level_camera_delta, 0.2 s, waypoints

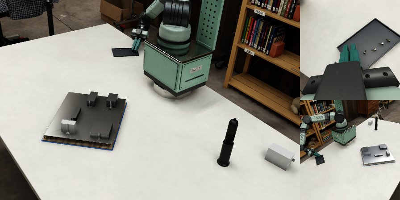R -26 905 1817, -26 58 -77, -95 0 32, 6. Camera 1687, 4 57 82, 100 -7 0

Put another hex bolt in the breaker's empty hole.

R500491500500500500497
